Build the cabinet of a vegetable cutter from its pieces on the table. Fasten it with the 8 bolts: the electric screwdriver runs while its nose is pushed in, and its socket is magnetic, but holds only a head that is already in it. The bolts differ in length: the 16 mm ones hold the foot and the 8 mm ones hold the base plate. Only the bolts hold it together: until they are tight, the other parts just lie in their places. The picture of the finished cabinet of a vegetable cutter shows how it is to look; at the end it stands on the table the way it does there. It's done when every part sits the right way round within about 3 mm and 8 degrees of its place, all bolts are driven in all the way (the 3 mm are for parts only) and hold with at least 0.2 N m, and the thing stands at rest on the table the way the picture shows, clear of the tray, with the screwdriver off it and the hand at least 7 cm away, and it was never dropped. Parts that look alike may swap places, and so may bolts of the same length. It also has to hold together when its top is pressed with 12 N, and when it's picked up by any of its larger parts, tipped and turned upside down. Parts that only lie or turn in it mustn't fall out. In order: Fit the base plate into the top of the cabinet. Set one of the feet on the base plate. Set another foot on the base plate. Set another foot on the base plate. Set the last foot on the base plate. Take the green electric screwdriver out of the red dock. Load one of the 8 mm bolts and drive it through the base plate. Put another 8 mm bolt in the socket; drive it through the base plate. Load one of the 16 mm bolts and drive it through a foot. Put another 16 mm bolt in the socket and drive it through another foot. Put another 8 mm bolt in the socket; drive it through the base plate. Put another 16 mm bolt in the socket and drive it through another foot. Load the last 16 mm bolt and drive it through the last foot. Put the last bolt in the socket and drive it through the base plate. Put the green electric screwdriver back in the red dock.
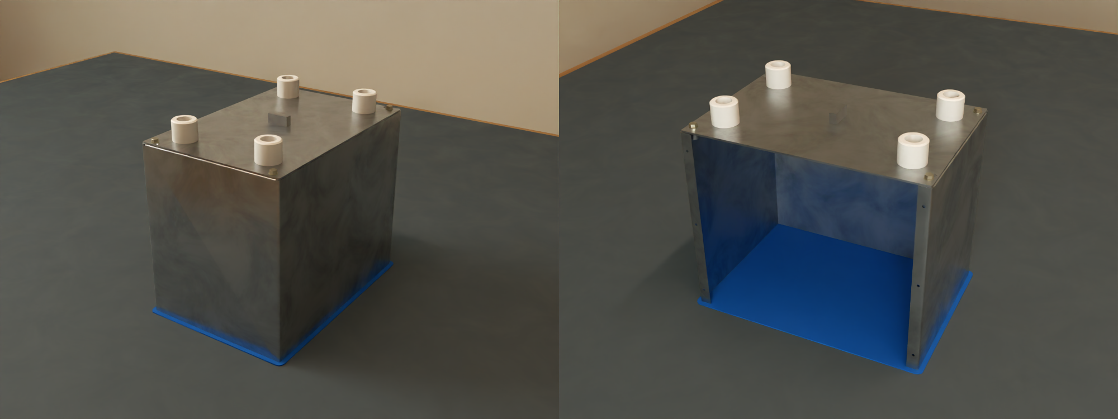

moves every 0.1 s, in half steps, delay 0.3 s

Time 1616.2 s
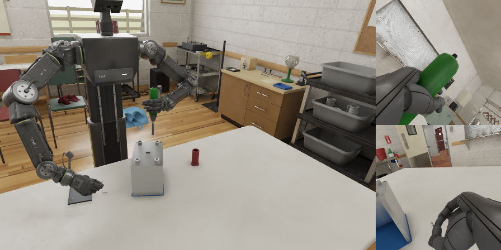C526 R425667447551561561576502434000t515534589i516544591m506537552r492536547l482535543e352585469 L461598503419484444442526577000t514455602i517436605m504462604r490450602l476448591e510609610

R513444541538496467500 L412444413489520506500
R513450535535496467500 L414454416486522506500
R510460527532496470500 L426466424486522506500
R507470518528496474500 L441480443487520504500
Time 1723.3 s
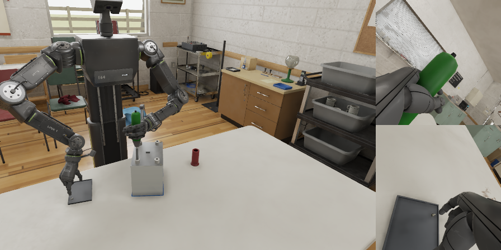C526 R389687465504598517478518404048t513498603i512580605m505536562r492534555l482533550e340586472 L448613467422490438438524574000t513455602i518437605m503462605r490450602l477450590e497620578

Lm502512493
Lm502513492
L500504503m501512493
Lm501511494
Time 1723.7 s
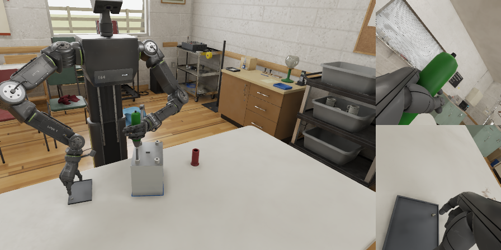C526 R389687465504598517478518404048t513498603i512580605m505536562r492534555l482533550e340586472 L448613466422490438438524574000t513454602i518436605m503462604r490450602l477450590e497620578

Lm501510495
L501504504m501509496
Lm501508496
Lm501510495
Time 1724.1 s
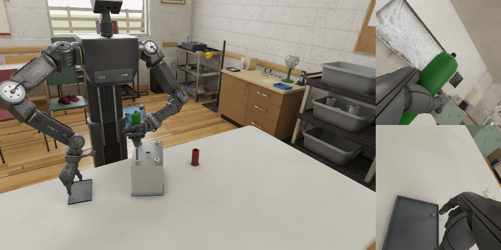C526 R389687465504598517478518404048t513498603i512580605m505536562r492534555l482533550e340586472 L448613466422490438438524574000t514455602i518436605m504463604r490450602l477450590e497620578

L499504504m502513492
Lm502514491
Lm502512493
Lm501509496
